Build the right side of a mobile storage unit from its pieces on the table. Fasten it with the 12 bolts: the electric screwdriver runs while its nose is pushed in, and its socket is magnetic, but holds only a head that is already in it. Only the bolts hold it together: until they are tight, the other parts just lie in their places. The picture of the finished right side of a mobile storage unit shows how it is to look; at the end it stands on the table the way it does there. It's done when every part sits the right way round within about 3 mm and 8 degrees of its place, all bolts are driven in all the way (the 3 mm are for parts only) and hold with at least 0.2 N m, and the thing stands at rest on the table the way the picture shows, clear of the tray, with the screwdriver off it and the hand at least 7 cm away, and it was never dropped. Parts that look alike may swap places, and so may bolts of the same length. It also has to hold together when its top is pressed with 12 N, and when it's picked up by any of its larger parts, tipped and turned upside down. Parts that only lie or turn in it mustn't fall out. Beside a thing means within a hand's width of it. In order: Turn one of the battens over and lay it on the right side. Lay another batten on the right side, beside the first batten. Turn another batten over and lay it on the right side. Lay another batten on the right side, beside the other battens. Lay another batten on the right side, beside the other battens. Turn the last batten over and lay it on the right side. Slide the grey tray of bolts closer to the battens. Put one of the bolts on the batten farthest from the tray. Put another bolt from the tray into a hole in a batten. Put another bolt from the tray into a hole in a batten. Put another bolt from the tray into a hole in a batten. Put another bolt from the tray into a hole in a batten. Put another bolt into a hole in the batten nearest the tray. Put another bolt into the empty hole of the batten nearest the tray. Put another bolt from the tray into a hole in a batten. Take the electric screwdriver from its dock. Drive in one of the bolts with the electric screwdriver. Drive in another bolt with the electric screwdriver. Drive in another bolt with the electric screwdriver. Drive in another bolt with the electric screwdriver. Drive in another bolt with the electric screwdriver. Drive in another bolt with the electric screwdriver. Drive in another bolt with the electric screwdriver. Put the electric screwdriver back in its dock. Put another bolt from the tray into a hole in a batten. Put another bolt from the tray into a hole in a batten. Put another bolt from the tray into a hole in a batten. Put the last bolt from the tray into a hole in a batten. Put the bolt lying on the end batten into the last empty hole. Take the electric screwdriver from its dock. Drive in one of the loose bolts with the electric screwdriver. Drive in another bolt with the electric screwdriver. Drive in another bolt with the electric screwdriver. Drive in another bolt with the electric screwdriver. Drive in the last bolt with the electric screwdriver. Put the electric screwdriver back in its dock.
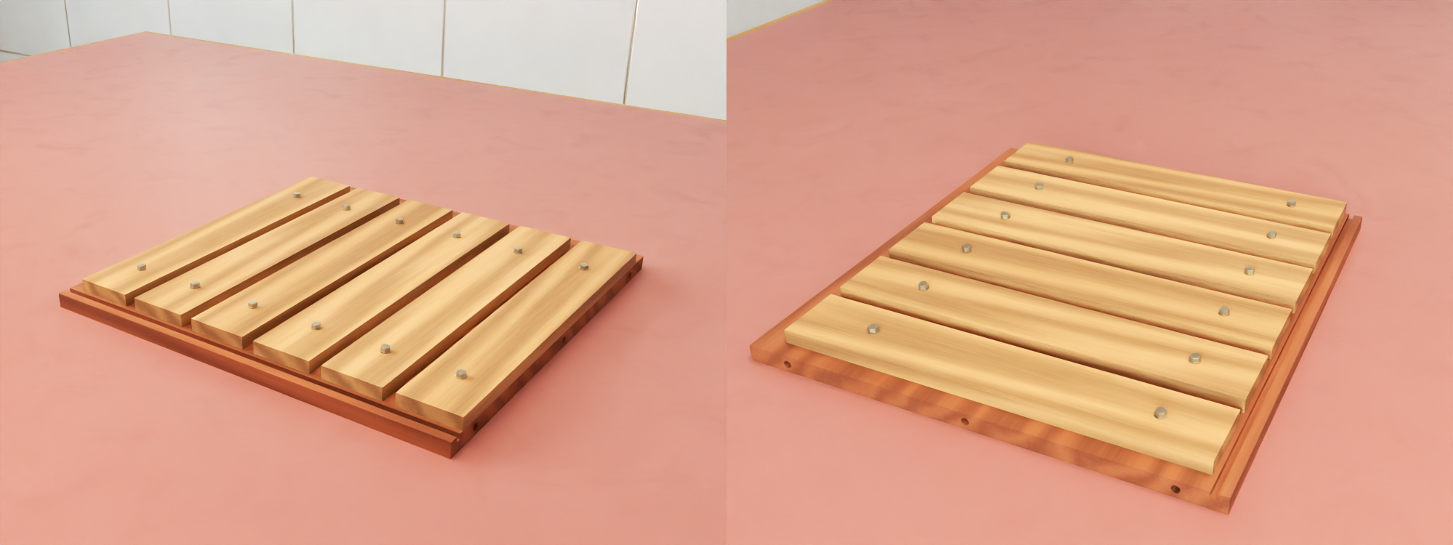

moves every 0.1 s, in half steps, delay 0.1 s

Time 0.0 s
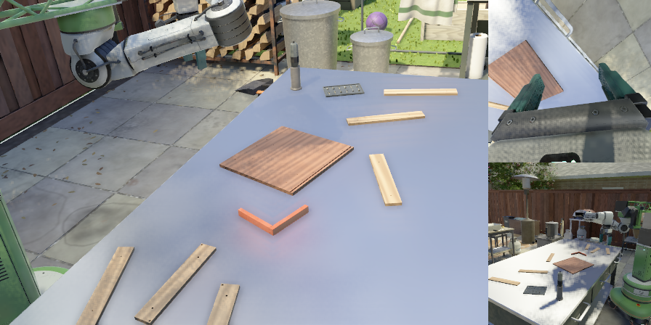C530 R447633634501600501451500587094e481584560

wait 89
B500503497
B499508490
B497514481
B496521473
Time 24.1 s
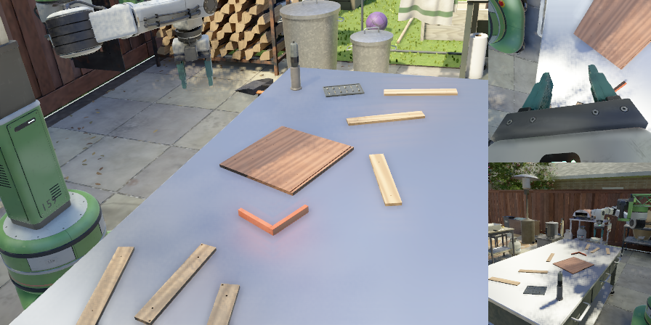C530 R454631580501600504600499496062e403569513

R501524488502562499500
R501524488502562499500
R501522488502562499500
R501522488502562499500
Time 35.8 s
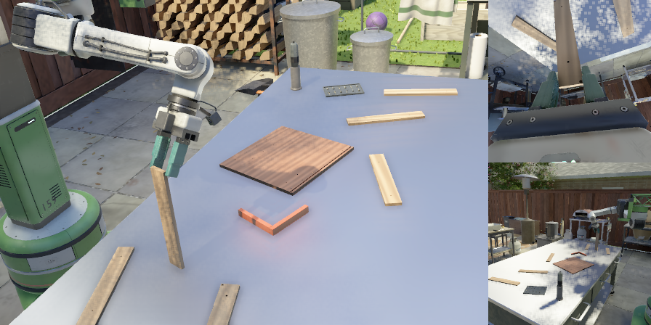C530 R442639478462580453577500437042e386564510

R493500504479460513500
R496498504482466509500
R499500516486474507500e493496499
R504500529490484503500e496516493
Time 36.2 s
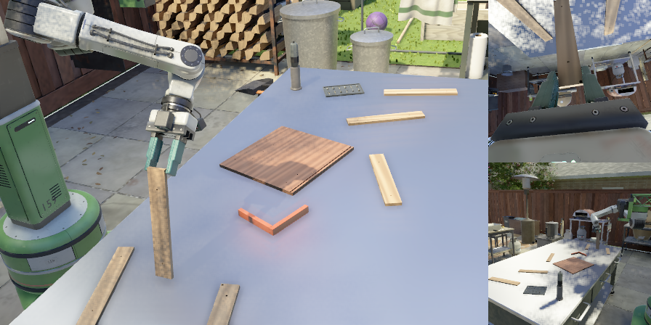C530 R440639479473568432593500463042e384558511

R512504550494492501500e510524493
R520508575
R529512593e561506509
R529520602
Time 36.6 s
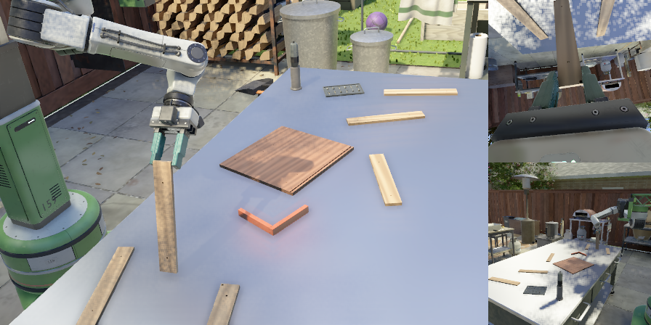C530 R443640489478564426596500471042e387561511

R528526604
R530530604504500500500
R532532603508500498500e573526519
R532536603513500495500e573512528
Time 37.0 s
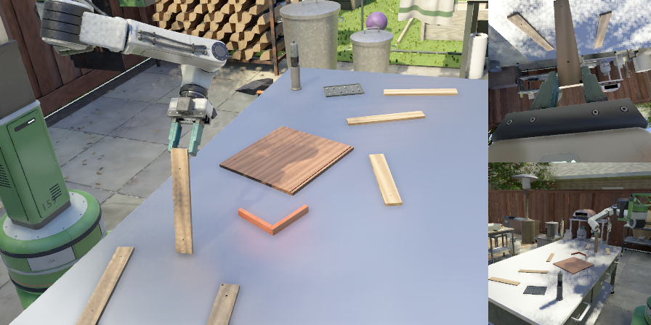C530 R449645510478564427596500471042e402565513

R532544603523500493504e560510526
R533554600533500490500
R530566595543500487500
R528580587553500484500
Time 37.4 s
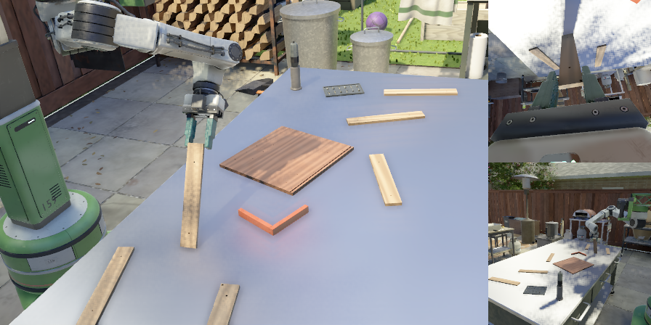C530 R456654531481575437596500471042e415570518

R525590575560500481500
R521600563562500480500
R517602552555500481500
R514602540546500485500
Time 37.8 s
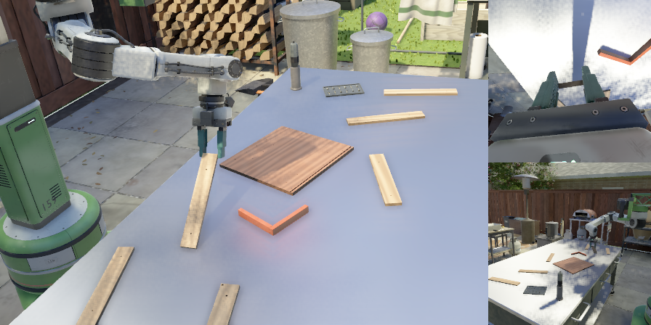C530 R461672548491595471596501471042e409586513

R508596529537500488500
R505586520525500492500
R505572509512500494500
R504560503505500497500
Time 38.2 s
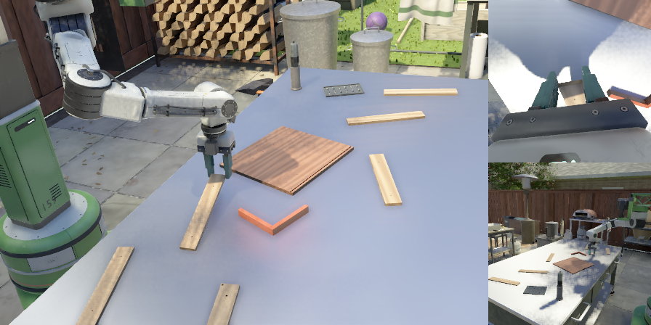C530 R463692555498600497596501471042e401605511

R500544500
R500530500
R500518500499500498516
hold
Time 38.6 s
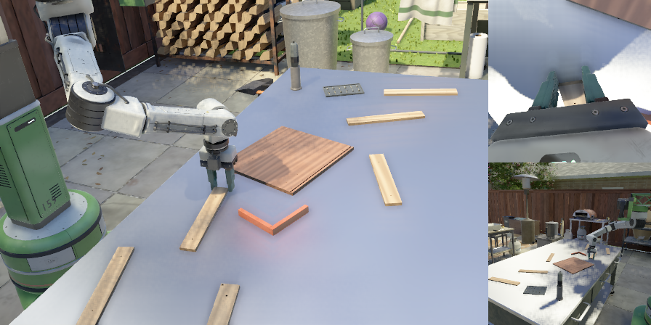C530 R463702555499600499596500471042e401611512

hold
hold
hold
hold
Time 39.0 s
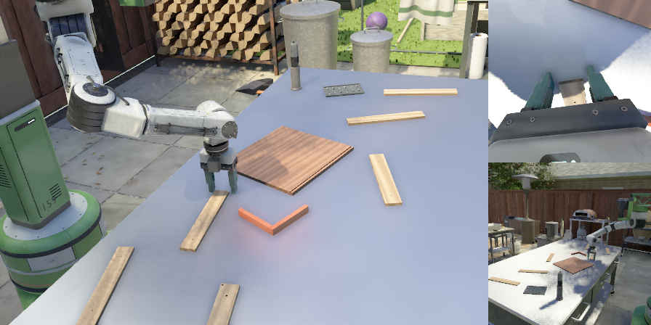C530 R463703555500600499596500471058e401612512

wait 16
R498498496
R494490488e486500494
R490486471
R484488446
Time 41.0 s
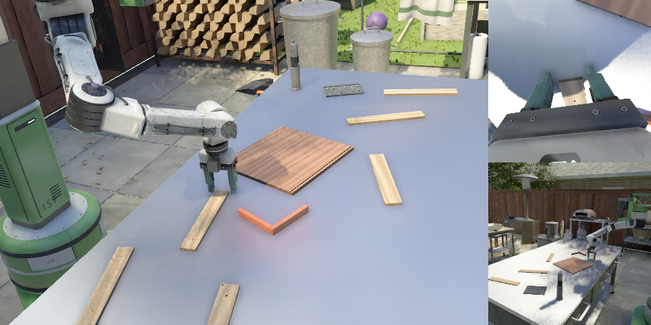C530 R463702554500600499596500471058e400611512

R477494424
R472498413
R474500419
R479502432
